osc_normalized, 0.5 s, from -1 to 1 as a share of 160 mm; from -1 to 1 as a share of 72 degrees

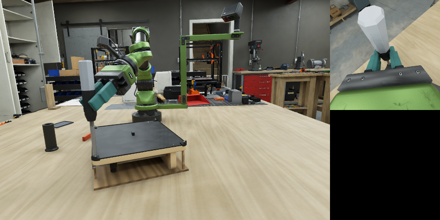R 665 -46 224, 68 -48 -56, -58 -82 1, 28. Camera 1141 149 301, -98 -4 -20, -3 100 -3

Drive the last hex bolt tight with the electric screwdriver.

[0.000, 0.000, 0.000, 0.000, 0.000, 0.000, 0.99]
